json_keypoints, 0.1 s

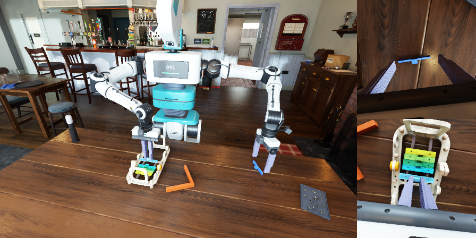R 448 -50 75, 0 0 -100, -2 -100 0, 17. L 342 524 52, 0 0 -100, 97 26 0, 114. Base. Camera 1105 233 644, -88 -17 -45, -19 98 1
{"right": {"points": [448.3, -50.6, 194.6, 448.6, -31.8, 74.7, 447.9, -68.4, 74.5]}, "left": {"points": [341.7, 523.6, 171.6, 406.3, 541.1, 51.6, 277.1, 506.5, 51.6]}, "base": [0.0, 0.0, 0.000]}

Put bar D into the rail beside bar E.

{"right": {"points": [449.3, -50.3, 192.6, 448.9, -40.0, 72.6, 448.6, -60.0, 72.6]}, "left": {"points": [341.9, 523.3, 171.8, 406.4, 540.8, 51.8, 277.2, 506.2, 51.8]}, "base": [-0.2, 0.0, 0.000]}
